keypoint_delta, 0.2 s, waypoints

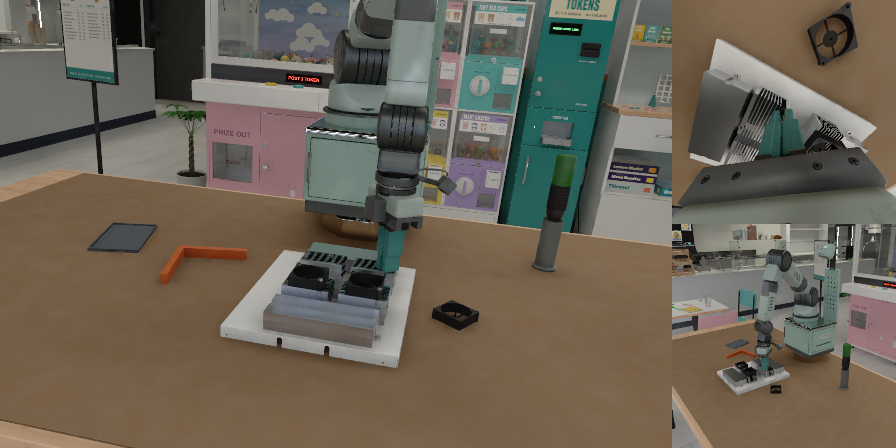R 110 350 828, 0 100 0, 45 0 -89, 6. Camera 428, 2 33 94, 100 -7 0

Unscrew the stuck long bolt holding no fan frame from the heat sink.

R500499500503499495497499505
